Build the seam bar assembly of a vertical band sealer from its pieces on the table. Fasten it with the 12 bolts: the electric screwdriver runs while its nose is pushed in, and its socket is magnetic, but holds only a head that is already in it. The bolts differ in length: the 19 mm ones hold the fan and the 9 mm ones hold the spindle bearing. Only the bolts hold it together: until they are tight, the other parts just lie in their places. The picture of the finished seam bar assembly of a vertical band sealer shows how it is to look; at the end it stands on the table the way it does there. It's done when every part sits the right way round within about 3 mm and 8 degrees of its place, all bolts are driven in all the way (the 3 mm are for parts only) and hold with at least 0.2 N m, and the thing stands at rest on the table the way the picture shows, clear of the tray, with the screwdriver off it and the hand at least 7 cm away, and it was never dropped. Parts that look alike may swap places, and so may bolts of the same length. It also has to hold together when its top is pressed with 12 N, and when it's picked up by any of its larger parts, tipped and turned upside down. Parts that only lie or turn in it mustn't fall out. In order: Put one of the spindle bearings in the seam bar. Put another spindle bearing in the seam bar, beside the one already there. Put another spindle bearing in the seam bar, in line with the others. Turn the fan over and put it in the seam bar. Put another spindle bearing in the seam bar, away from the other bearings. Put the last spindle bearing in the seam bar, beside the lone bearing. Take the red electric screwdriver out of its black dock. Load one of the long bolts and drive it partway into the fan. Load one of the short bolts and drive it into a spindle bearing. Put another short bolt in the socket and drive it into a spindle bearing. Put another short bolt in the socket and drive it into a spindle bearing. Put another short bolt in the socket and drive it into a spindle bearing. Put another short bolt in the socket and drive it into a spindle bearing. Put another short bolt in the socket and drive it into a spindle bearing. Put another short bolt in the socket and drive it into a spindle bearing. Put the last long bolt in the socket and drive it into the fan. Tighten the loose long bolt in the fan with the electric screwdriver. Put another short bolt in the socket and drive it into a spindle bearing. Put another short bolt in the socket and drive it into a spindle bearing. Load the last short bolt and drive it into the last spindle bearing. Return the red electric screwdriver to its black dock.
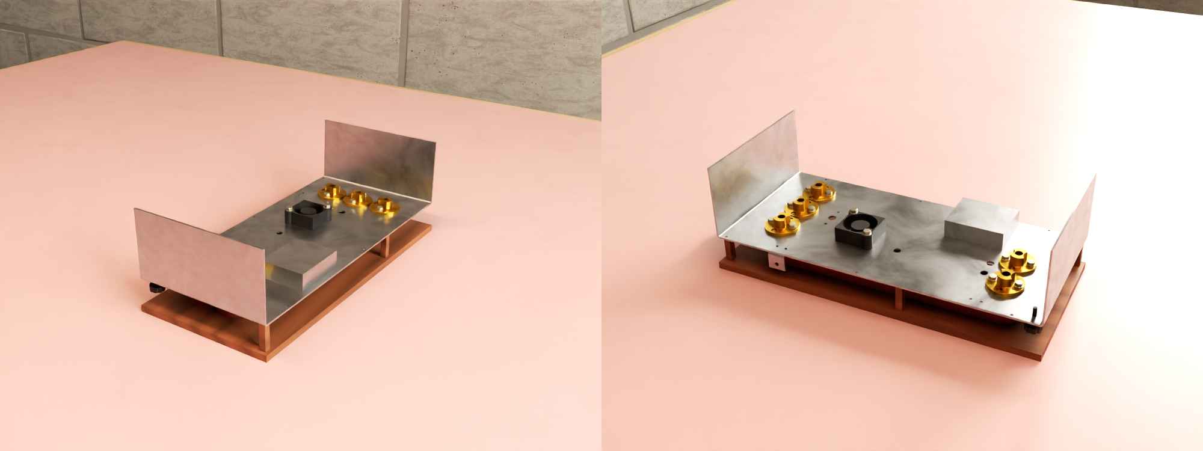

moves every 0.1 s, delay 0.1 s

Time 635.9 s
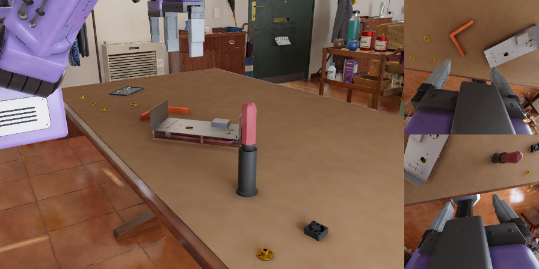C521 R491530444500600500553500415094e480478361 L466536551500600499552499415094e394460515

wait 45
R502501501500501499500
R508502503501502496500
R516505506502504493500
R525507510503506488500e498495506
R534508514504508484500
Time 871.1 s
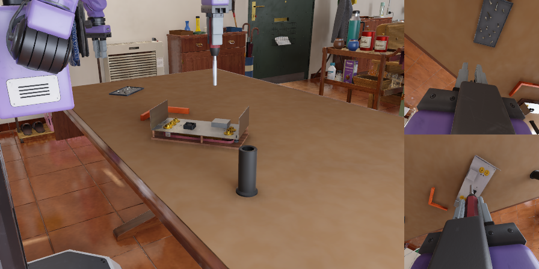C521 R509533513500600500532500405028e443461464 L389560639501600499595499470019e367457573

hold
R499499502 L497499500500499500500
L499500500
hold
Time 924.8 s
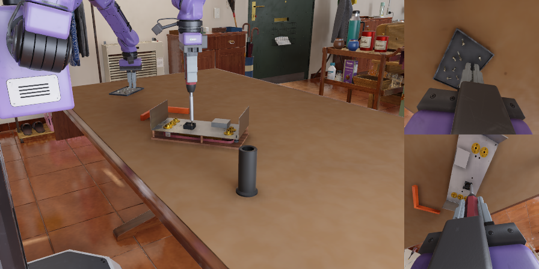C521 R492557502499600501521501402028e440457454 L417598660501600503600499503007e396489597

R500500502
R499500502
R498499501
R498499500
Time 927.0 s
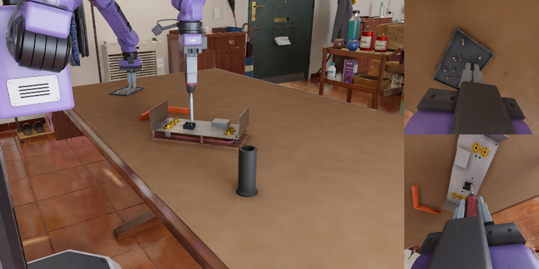C521 R491558502499600501521501402028e439457455 L417598660501600503600499503007e396489597

R499503499
R498504500
R499504500
R499503500
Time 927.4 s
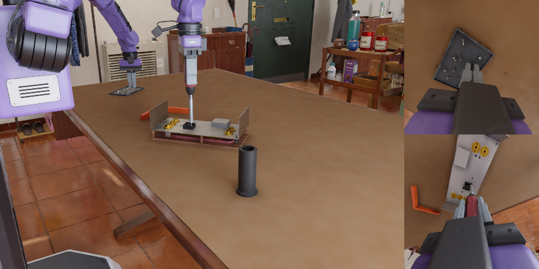C521 R491559502499600501521501402028e440457456 L417598660501600503600499503007e396489597

R500503500
R500499500
hold
hold
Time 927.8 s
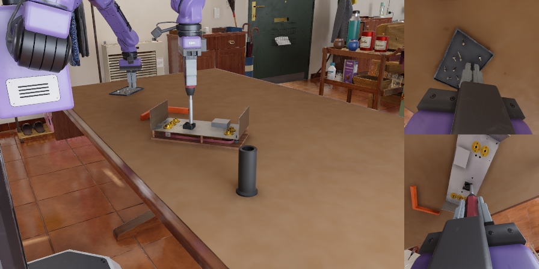C521 R491560502499600500521501402028e440457456 L417598660501600503600499503007e396489597

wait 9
R500499499
hold
hold
R501500500
hold
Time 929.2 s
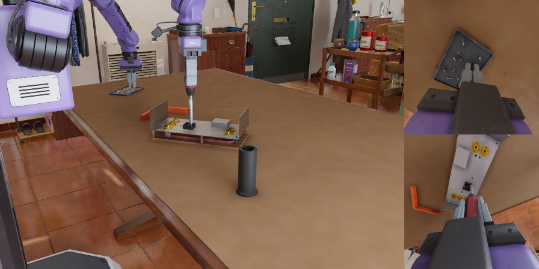C521 R491560502499600501521501402028e440457456 L417598660501600503600499503007e396489597

R500500501
R499500501
hold
R498500501
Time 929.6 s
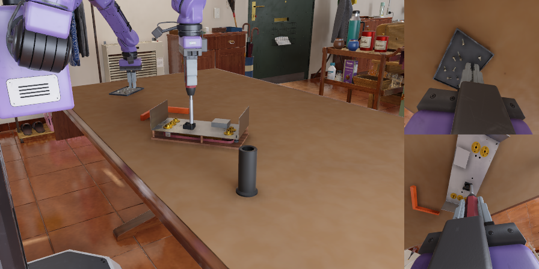C521 R491560502499600500521500402028e440457456 L417598660501600503600499503007e396489597

R498499500
R498499499
R499500498
R500500498
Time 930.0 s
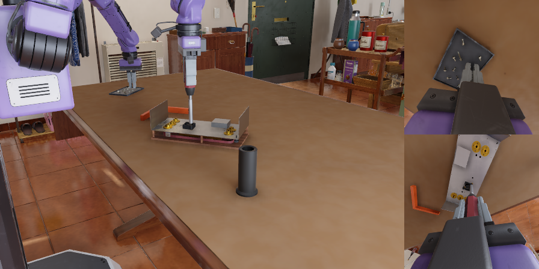C521 R491560502499600501521501402028e439457456 L417598660501600503600499503007e396489597

R501500498
R502500498
R502500499
R502500500
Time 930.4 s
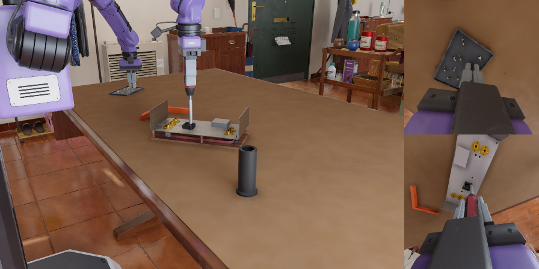C521 R491560502499600501521501402028e440457455 L417598660501600503600499503007e396489597

R502500502
R501499502
R500499503
R498499502
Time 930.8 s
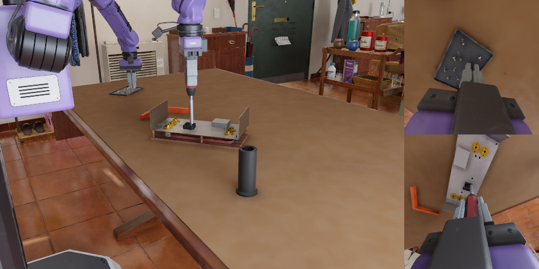C521 R491560502499600500521500402028e440457456 L417598660501600503600499503007e396489597

R497499501
R497500500
R497500499
R499500498
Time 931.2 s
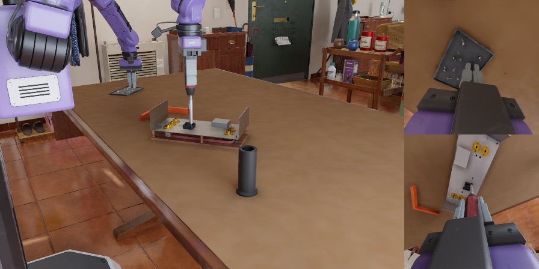C521 R491560502499600500521500402028e439457456 L417598660501600503600499503007e396489597

R501500499
hold
hold
hold
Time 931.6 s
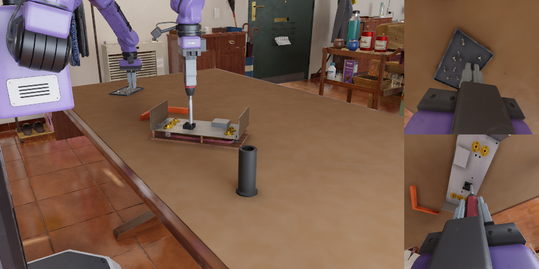C521 R491560502499600500521500402028e440457456 L417598660501600503600499503007e396489597

hold
hold
hold
Re497500504
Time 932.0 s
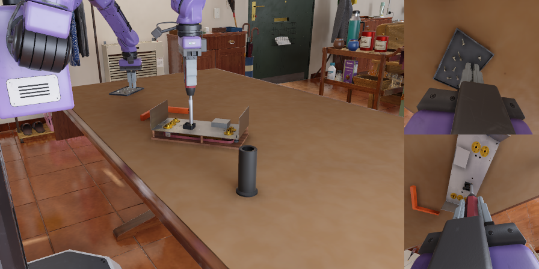C521 R491560502499600500521500402028e440457456 L417598660501600503600499503007e396489597

hold
hold
hold
hold
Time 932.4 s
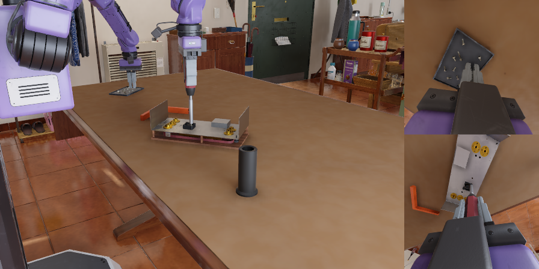C521 R491560502499600500521500402028e439457457 L417598660501600503600499503007e396489597

R500503500
R500505500
R499508500
R499508500
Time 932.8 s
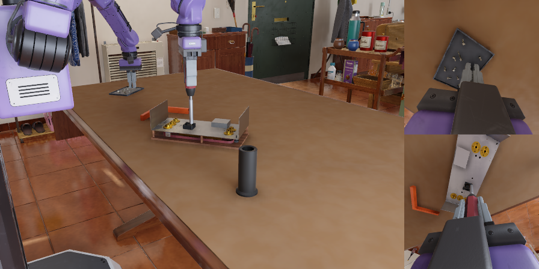C521 R491560502500600500521500402028e439457458 L417598660501600503600499503007e396489597

R500506500
hold
R500504500
hold
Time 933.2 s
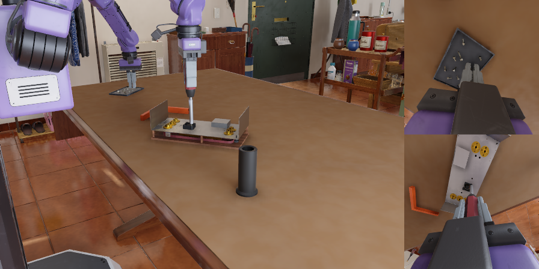C521 R491561502500600500521500402028e439457458 L417598660501600503600499503007e396489597

R500505500
hold
hold
hold
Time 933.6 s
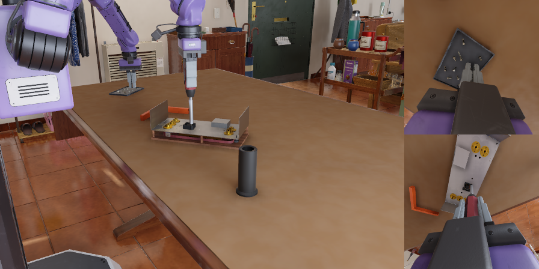C521 R491561502500600500521500402028e439457458 L417598660501600503600499503007e396489597

R500505500
hold
hold
R500505500
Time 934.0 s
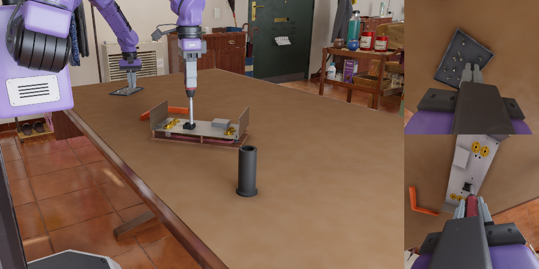C521 R491561502500600500521500402028e439457458 L417598660501600503600499503007e396489597

hold
hold
R500505500
hold
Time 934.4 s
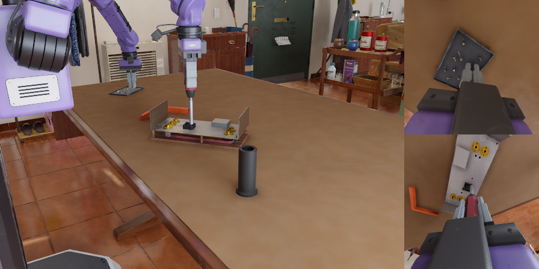C521 R491561502500600500521500402028e439457458 L417598660501600503600499503007e396489597

hold
R500505500
hold
hold
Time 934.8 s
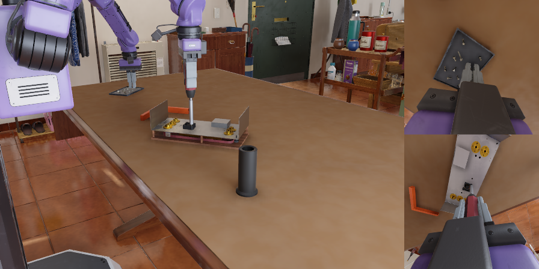C521 R491561502500600500521500402028e439457458 L417598660501600503600499503007e396489597

R500505500
hold
hold
hold
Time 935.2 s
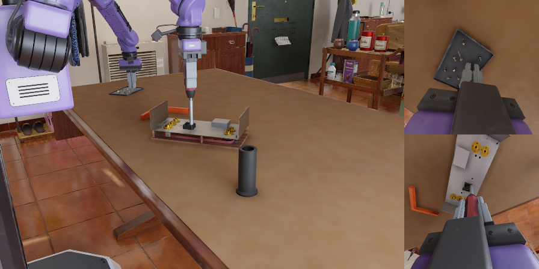C521 R491561502500600500521500402028e439457458 L417598660501600503600499503007e396489597

hold
hold
hold
hold
